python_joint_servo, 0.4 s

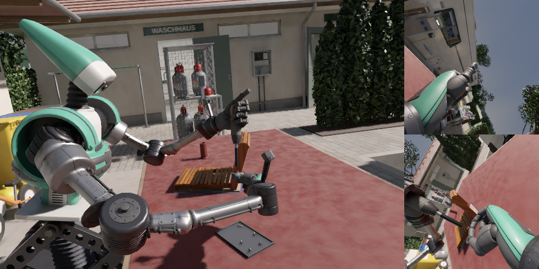R joints 61 45 -50 71 141 -71 15, 553 -126 149, -55 84 -1, 80 52 -30, 0, tips 18 41 106, 19 53 107, 7 45 63, -10 43 56, -22 42 51. L joints 56 17 -43 97 107 -8 47, 572 -111 372, -13 -88 45, -99 13 -3, 0, tips 67 -95 79, 22 -46 79, 5 -43 78, -11 -36 74, -28 -43 75. Torso joints 177. Base. Camera 361 -936 481, 11 97 -22, 99 -14 -9
right.servo_j([1.062, 0.787, -0.880, 1.231, 2.463, -1.241, 0.259])
right.gripper.move(0.000)
right.move_thumb(0.018, 0.041, 0.106)
right.move_index(0.019, 0.053, 0.107)
right.move_middle(0.007, 0.045, 0.063)
right.move_ring(-0.010, 0.043, 0.056)
right.move_little(-0.022, 0.042, 0.051)
left.servo_j([0.986, 0.299, -0.759, 1.700, 1.866, -0.135, 0.819])
left.gripper.move(0.000)
left.move_thumb(0.067, -0.095, 0.079)
left.move_index(0.022, -0.046, 0.079)
left.move_middle(0.005, -0.043, 0.078)
left.move_ring(-0.011, -0.036, 0.074)
left.move_little(-0.028, -0.043, 0.075)
torso.move(0.177)
base.move(0.000, 0.000, 0.000)

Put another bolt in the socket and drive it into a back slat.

right.servo_j([1.009, 0.806, -0.873, 1.242, 2.488, -1.257, 0.223])
right.move_thumb(0.021, 0.058, 0.095)
right.move_index(0.023, 0.037, 0.096)
right.move_little(-0.022, 0.042, 0.050)
left.servo_j([0.968, 0.276, -0.684, 1.716, 1.929, -0.286, 0.767])
left.move_thumb(0.065, -0.096, 0.079)
left.move_index(0.022, -0.046, 0.076)
left.move_middle(0.005, -0.043, 0.075)
left.move_ring(-0.011, -0.037, 0.070)
left.move_little(-0.029, -0.042, 0.074)
